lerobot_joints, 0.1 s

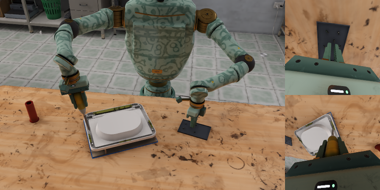R joints 107 37 -99 60 136 -100 38, 631 -290 227, 5 16 -99, 26 -95 -14, 33. L joints 70 42 -80 99 98 -101 154, 484 208 34, 0 0 -100, -92 40 0, 11. Torso joints 285. Base. Camera 1470 75 937, -79 -10 -60, -12 99 0
{"right_j1.pos": 107.1, "right_j2.pos": 37.3, "right_j3.pos": -99.1, "right_j4.pos": 60.5, "right_j5.pos": 135.7, "right_j6.pos": -99.8, "right_j7.pos": 37.9, "right_grip.pos": 30, "left_j1.pos": 70.1, "left_j2.pos": 42.1, "left_j3.pos": -79.6, "left_j4.pos": 98.8, "left_j5.pos": 98.4, "left_j6.pos": -100.9, "left_j7.pos": 153.8, "left_grip.pos": 10, "t1.pos": 285.4, "forward.pos": 0.0, "left.pos": 0.0, "turn_left.pos": 0.0}

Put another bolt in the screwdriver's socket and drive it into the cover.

{"right_j1.pos": 105.5, "right_j2.pos": 38.9, "right_j3.pos": -99.1, "right_j4.pos": 62.7, "right_j5.pos": 133.4, "right_j6.pos": -97.8, "right_j7.pos": 37.1, "right_grip.pos": 0, "left_j1.pos": 70.0, "left_j2.pos": 42.0, "left_j3.pos": -79.6, "left_j4.pos": 98.6, "left_j5.pos": 98.3, "left_j6.pos": -100.8, "left_j7.pos": 153.6, "left_grip.pos": 10, "t1.pos": 285.6, "forward.pos": -0.1, "left.pos": 0.1, "turn_left.pos": 0.0}
